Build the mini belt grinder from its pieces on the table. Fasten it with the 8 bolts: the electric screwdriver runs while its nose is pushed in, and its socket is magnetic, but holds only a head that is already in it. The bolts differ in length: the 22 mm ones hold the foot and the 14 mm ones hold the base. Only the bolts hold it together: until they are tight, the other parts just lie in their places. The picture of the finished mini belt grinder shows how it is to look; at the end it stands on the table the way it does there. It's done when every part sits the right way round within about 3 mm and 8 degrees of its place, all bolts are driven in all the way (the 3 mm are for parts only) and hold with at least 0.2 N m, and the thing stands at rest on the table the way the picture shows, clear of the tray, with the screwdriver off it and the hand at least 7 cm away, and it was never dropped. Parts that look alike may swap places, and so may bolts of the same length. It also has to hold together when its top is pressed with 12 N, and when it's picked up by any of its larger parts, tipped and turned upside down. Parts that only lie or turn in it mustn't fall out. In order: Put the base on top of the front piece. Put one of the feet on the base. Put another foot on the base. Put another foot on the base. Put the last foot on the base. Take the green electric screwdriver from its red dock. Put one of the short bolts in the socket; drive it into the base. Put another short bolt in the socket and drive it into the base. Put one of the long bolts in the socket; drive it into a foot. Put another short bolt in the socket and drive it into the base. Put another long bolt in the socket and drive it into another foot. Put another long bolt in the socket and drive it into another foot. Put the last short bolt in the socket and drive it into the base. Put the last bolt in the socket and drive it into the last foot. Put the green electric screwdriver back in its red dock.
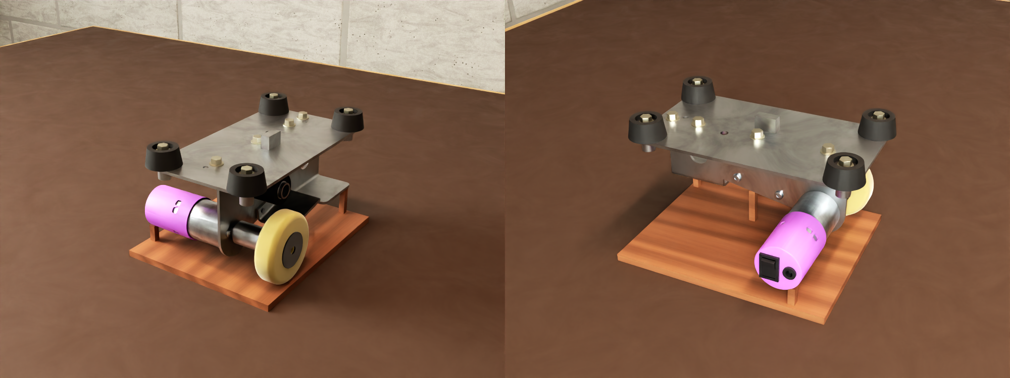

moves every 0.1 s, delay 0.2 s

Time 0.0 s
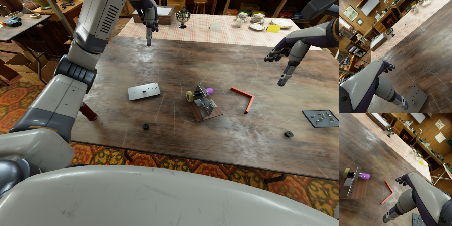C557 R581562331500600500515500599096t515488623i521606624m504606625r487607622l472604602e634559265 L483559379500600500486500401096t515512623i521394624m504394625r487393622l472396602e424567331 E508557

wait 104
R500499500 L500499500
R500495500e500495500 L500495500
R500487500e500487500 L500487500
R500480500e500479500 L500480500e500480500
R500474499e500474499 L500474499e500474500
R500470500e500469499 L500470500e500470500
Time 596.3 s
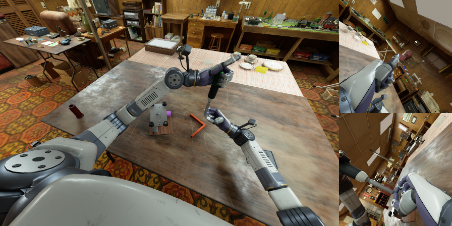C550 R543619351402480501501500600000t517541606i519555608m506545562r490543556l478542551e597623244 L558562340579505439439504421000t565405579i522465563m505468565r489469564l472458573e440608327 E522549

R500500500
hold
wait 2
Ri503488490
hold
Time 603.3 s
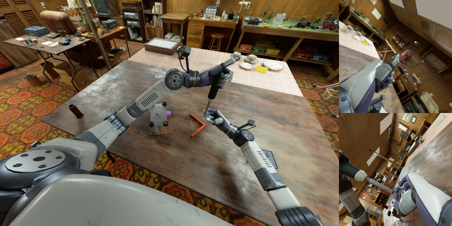C550 R543620351402480501501500600000t517540606i519554608m506545562r490543556l478542551e596624244 L558563340579504439439504421000t565405579i522465563m505468565r489469564l472458573e440609326 E522549

hold
hold
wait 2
Rt502509496
hold
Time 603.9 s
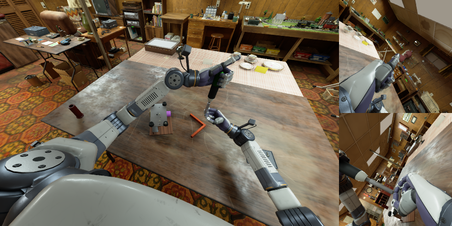C550 R543619351402480501501500600000t517540606i519555608m506545562r490543556l478542551e596624244 L558562340579505439439504421000t565405579i522465563m505468565r489469564l472458573e440608327 E522549

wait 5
R500499500
R500501499
R501503499
hold
hold
hold
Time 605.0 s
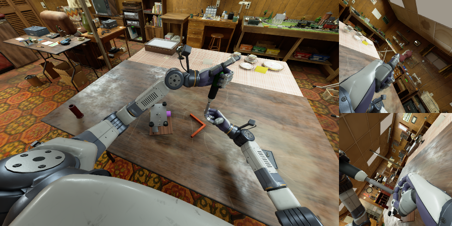C550 R543620351402480501501500600000t517540606i519554608m506545562r490543556l478542551e596624244 L558563340579505439439504421000t565405579i522465563m505468565r489469564l472458573e440608327 E522549

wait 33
Rt503509496
hold
hold
hold
hold
hold
R499497500
R499496501
R499495501
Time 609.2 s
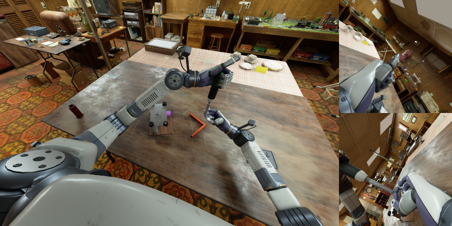C550 R543620350402480501501500600000t517540606i519554608m506545562r490543556l478542551e596624244 L558563340579505439439504421000t565405579i522465563m505468565r489469564l472458573e440609326 E522549

R499495500
R499495500
R499495500
hold
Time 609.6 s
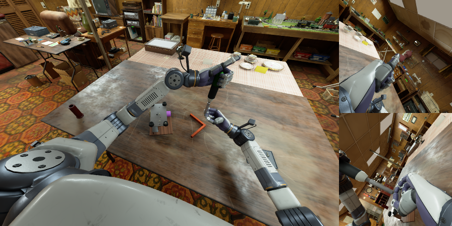C550 R543619351402480501501500600000t517540606i519554608m506545562r490543556l478542551e596624245 L558563340579505439439504421000t565405579i522465563m505468565r489469564l472458573e440608327 E522549

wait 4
R499498500
hold
R500498501
R501498500
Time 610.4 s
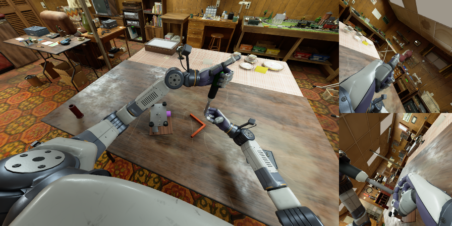C550 R542618351402480501501500600000t517540606i519554608m506545562r490543556l478542551e596624245 L558562340579505440439504421000t565405579i522465563m505468565r489469564l472458573e440608327 E522549

hold
R500498498
hold
R499500499
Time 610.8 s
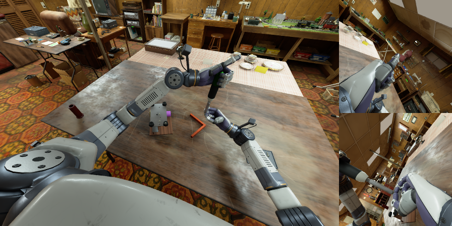C550 R543618351402480501501500600000t517540606i519554608m506545562r490543556l478542551e596624245 L558562340579505440439504421000t565405579i522465563m505468565r489469564l472458573e440608327 E522549

R500502500
R500503500
R500503499
R500502499
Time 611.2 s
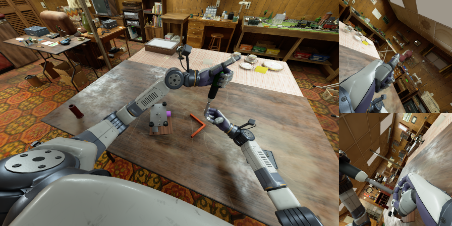C550 R543619351402480501501500600000t517540606i519554608m506545562r490543556l478542551e596624245 L558563340579505440439504421000t565405579i522465563m505468565r489469564l472458573e440608327 E522549

hold
hold
hold
hold
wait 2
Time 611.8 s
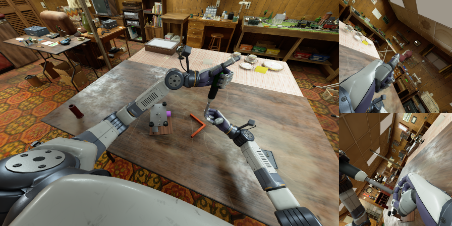C550 R543620351402480501501500600000t517540606i519554608m506545562r490543556l478542551e595624244 L558563340579505439439504421000t565405579i522465563m505468565r489469564l472458573e440608326 E522549

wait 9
Rt503510495
hold
hold
hold
hold
hold
hold
Ri503488490
hold
hold
hold
hold
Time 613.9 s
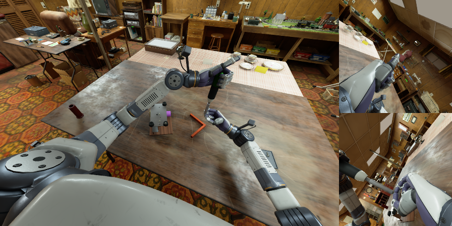C550 R543620351402480501501500600000t517540606i519554608m506545562r490543556l478542551e596624244 L558563340579505439439504421000t565405579i522465563m505468565r489469564l472458573e440609326 E522549

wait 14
Rt504510495
hold
hold
hold
hold
hold
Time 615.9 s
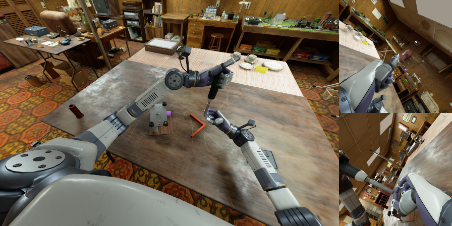C550 R543620351402480501501500600000t518540606i519554607m506545562r490543556l478542551e596624244 L558563340579505439439504421000t565405579i522465563m505468565r489469564l472458573e440609326 E522549

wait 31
R500501500
R500503500
R500506499i503488491
R500508499
hold
